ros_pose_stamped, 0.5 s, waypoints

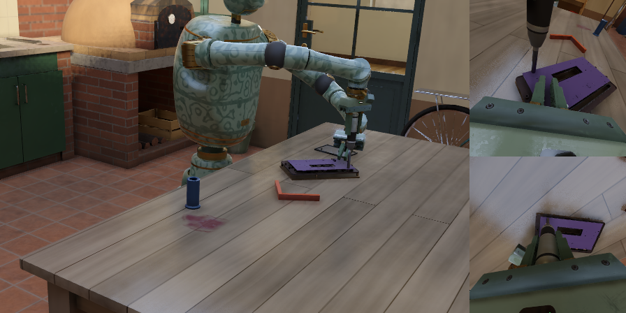R 623 -48 174, 0 0 -100, -42 -91 0, 31. L 583 -9 61, 14 -90 -41, -99 -15 0, 12. Base. Camera 1324 -1947 692, -50 81 -30, 84 54 5
right_pose: {position: {x: 0.6231, y: -0.0484, z: 0.1739}, orientation: {x: 0.977, y: -0.214, z: 0.000, w: 0.001}}
right_gripper: {position: 0.0312}
left_pose: {position: {x: 0.5825, y: -0.0095, z: 0.0614}, orientation: {x: 0.637, y: -0.547, z: 0.414, w: 0.353}}
left_gripper: {position: 0.0120}
base: {forward: 0.0000, left: 0.0000, turn_left: 0.000}

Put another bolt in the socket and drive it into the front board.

right_pose: {position: {x: 0.6231, y: -0.0484, z: 0.1679}, orientation: {x: 0.978, y: -0.210, z: -0.001, w: 0.001}}
right_gripper: {position: 0.0213}
left_pose: {position: {x: 0.5828, y: -0.0095, z: 0.0612}, orientation: {x: 0.637, y: -0.543, z: 0.417, w: 0.355}}
base: {forward: 0.0000, left: 0.0007, turn_left: 0.001}
